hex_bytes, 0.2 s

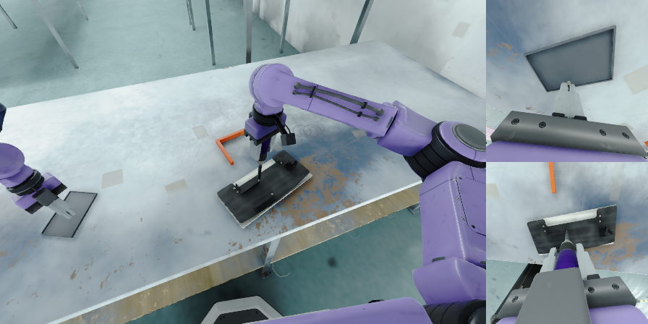R 52 451 397, -2 100 3, 79 0 62, 37. L -515 588 275, 21 97 -14, 53 0 85, 2. Base. Camera 631, 0 78 62, 100 0 0

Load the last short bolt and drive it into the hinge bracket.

8037FA842800800800FE1800800800800800800F2D800800800
